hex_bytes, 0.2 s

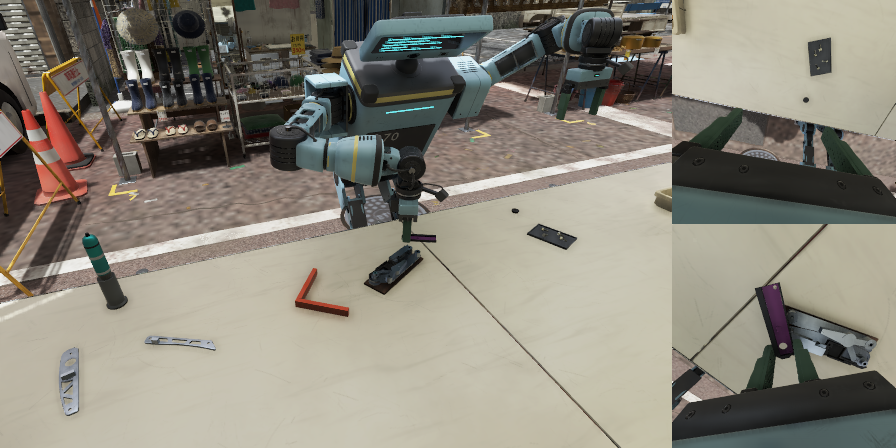R 177 578 877, 2 100 0, -16 0 -99, 26. L 689 324 1108, 0 100 0, -95 0 -32, 110. Base. Camera 1413, -2 52 85, 100 3 0

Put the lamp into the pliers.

6F19337EE7FF7F0508FFF800800800800800800000800800800
